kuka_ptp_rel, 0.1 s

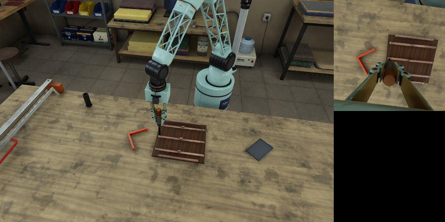R joints 81 25 115 0 40 -31, 130 -646 176, 1 -1 -100, 77 64 0, 30. Torso joints 10. Base. Camera 856 -1169 1120, -56 45 -70, 63 78 0

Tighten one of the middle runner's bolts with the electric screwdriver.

PTP_REL {A1 0.06, A2 0.12, A3 0.07, A4 0.01, A5 -0.20, A6 -0.06}
GRIP(0.3)
